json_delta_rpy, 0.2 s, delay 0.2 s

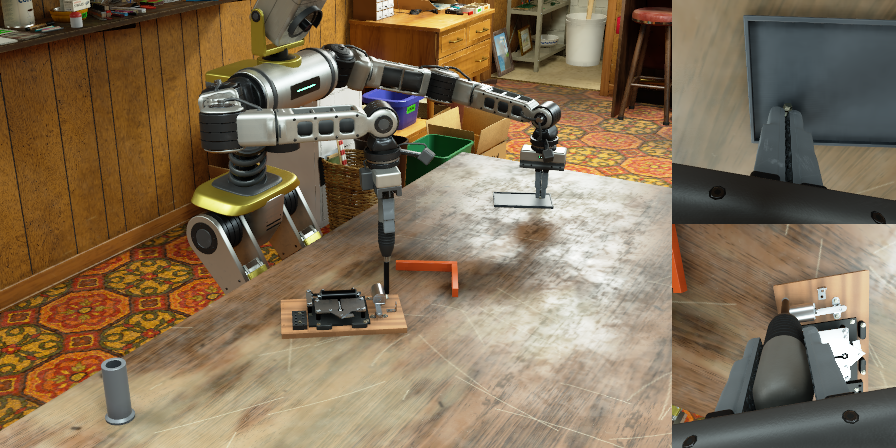R 475 -265 176, 5 4 -100, 64 -77 0, 32. L 531 446 15, -1 3 -100, -97 -24 0, 2. Base. Camera 1278 -1694 853, -50 78 -38, 84 53 -2

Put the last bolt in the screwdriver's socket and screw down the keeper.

{"right": {"position": {"x": 0.5, "y": 1.2, "z": -0.6}, "grip": 0.00}, "left": {"grip": 0.00}}
